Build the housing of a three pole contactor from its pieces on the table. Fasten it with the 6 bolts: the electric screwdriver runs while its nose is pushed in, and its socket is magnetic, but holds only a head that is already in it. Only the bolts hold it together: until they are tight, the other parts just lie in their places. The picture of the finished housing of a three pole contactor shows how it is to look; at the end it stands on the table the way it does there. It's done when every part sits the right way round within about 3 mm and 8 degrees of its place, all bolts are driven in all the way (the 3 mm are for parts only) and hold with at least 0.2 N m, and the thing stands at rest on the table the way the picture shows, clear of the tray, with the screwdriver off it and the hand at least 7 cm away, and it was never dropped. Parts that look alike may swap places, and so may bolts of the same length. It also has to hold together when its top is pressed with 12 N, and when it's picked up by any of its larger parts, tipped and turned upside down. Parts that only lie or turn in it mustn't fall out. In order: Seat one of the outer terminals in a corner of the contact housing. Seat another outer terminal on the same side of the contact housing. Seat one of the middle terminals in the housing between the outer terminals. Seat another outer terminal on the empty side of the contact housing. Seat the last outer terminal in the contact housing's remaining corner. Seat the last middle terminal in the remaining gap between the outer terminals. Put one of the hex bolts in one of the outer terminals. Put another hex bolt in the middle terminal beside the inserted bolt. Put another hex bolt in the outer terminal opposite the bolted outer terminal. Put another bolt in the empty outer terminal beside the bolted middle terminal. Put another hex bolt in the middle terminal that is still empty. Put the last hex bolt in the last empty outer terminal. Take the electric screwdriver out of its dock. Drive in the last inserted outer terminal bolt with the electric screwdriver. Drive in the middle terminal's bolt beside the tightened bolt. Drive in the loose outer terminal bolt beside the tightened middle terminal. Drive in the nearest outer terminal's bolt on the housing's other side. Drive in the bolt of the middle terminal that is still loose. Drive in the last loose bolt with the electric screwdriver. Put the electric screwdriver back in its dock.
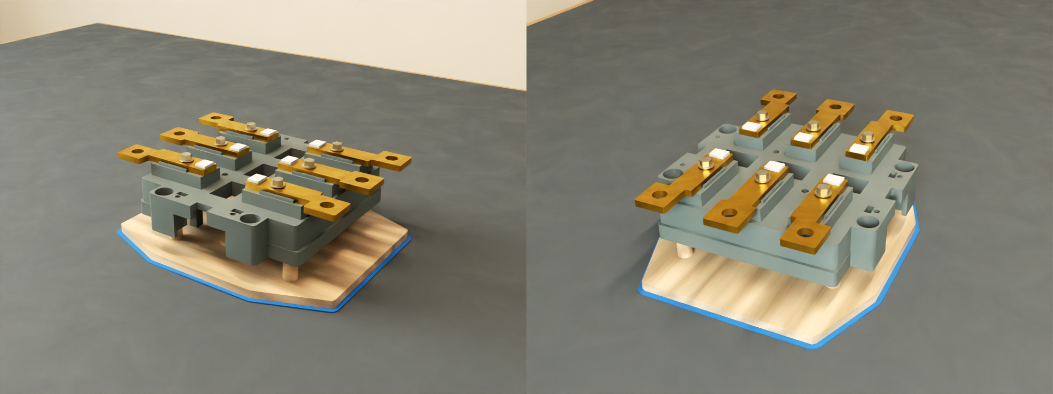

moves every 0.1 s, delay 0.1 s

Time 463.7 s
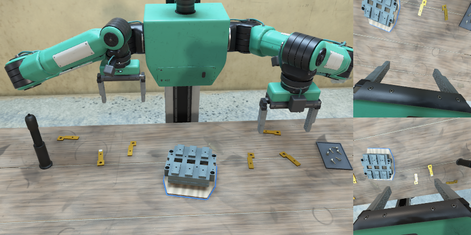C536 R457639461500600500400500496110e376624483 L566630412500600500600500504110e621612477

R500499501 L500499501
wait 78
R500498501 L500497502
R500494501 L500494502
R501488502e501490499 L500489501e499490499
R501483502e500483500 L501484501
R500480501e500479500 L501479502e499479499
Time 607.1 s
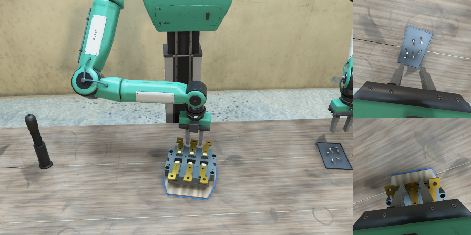C536 R514699479500600500599500484036e422641493 L650690486500600500400500496040e669578557

R495483500500497500500 L500495493506494502478
R489472500500492500500 L502499488510491504500
R479465500500486500500 L503506483514489505500
R468463500500479500500 L502513481516487505500e489533463
R459466499500473500500 L501519481516487504500
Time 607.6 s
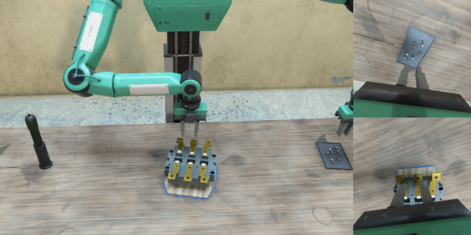C536 R508687479500600500600500499036e417637490 L651691480493598517402496481018e667585550

R452470498500470500500 L502523484516487503500
R449474497500470501500 L501525489515489502500
R449475497500469501500 L499523492513491501500
R449477497501469500522 L498520496509494500500
R448478498501470500500 L499516499504497500500
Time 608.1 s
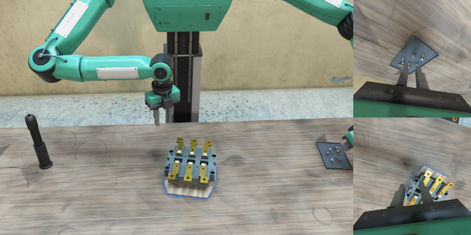C536 R484672477499600499586501551038e394620488 L652703472482590540408499461018e658602531

R447479498500470500500 L499511500
R447480498500470501500 L499506501500500499500
R446482497500470501500 L499503500
R444482496500469500500
R444483498501469500500
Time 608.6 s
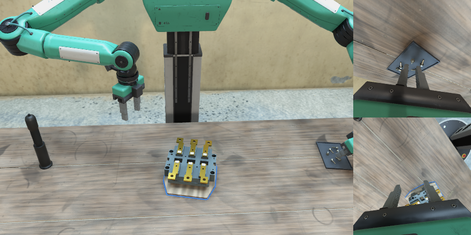C536 R456662476499600499547501588058e370601500 L652708472482589542409500460018e654607526

R443483498501470501500
R443484497500469501500
R444486496500469500500
R444488495500469500500
R445488495500470500500
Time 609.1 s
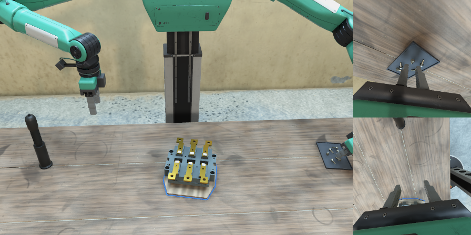C536 R427654474499600500493500600058e352583522 L652708472482589542409501460018e654607526

R445488495500470500500
R445489494500469501500
R445490494500469501500
R445492495500470500500
R446496495500470500500
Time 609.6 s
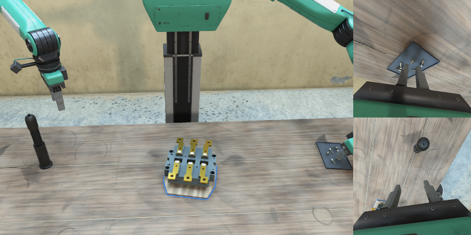C536 R398648471499600500442500582058e346571542 L652708472482589542409501460018e654607526

R448502495500470500500
R455507496500473501500
R467509498500480501500
R481507500500488500500
R492503501500495500500
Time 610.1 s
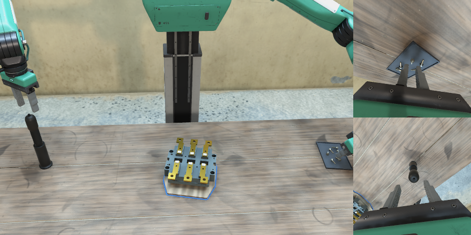C536 R376651469500600500413500549058e345566551 L652708472482589542409501460018e654607526

hold
hold
hold
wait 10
L500501501
L500504502
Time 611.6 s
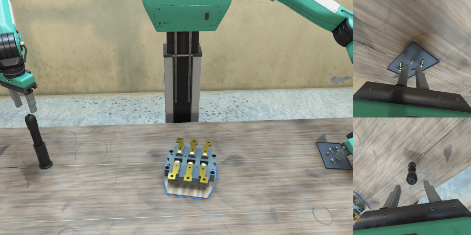C536 R375651469500600500412500547058e345565552 L652708472482589542409501460018e654607526

L500508501500501501500
L500511501500502501500
L500511500
L500510501
L501506501
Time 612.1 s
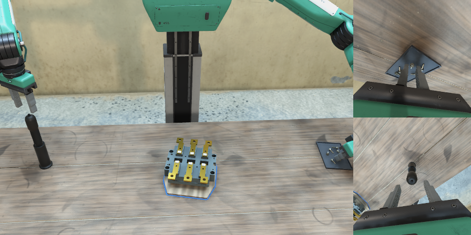C536 R375651469500600500412500547058e345565552 L652712472482589542408500461018e652610524

L500503502
hold
hold
L500501501500500500482
hold
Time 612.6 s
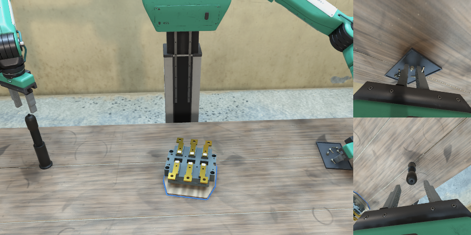C536 R374652469500600500412500547058e345565552 L652714472482589542408500461018e651611524

hold
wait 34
L498495502
L495487502499502501500
L487474501497506505500
L477464500495510509500
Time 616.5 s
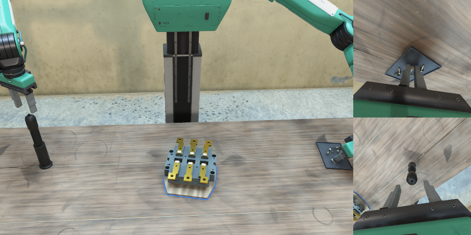C536 R375651469500600500412500547058e345565552 L651712472482589542407500462011e653609525

L465460499492514512500
L456462499490516514500
L452467498489518515500
L452471496489519515500
L450474495488519514500
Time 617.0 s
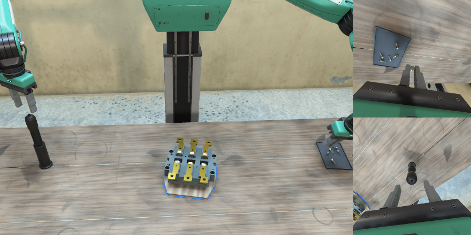C536 R374651469500600500412500547058e345565552 L633694471474590534403477488011e660600534

L447475496487519514500
L446477497487518513500
L447480496487518513500
L447482496486518512500
L446484497485518511500
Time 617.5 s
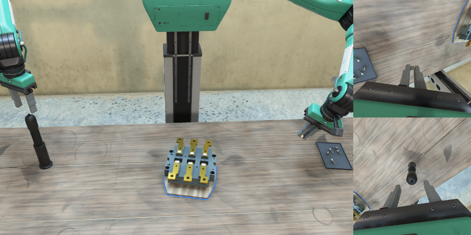C536 R374651469500600500412500547058e345565552 L606682469463589525414456528011e661598535

L445487498485518511500
L443489498484518511500
L442491497483518510500e490513486
L443492497483518509500
L443495498483518508500
